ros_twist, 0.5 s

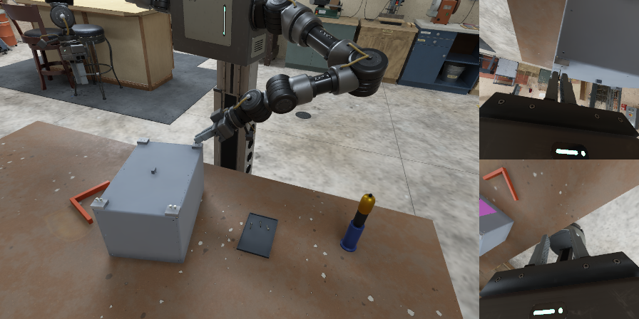R 469 -332 284, 11 21 -97, -19 -96 -23, 39. L 470 205 222, 35 -73 -59, 90 43 0, 6. Base. Camera 1058 660 678, -72 -38 -58, -50 87 5

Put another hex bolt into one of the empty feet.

right_twist: {linear: {x: 0.000, y: 0.000, z: 0.000}, angular: {x: 0.00, y: 0.00, z: 0.00}}
right_gripper: {position: 0.039}
left_twist: {linear: {x: -0.001, y: 0.001, z: -0.009}, angular: {x: 0.00, y: 0.00, z: 0.00}}
left_gripper: {position: 0.000}
cmd_vel: {linear: {x: 0.000, y: 0.000}, angular: {z: 0.000}}
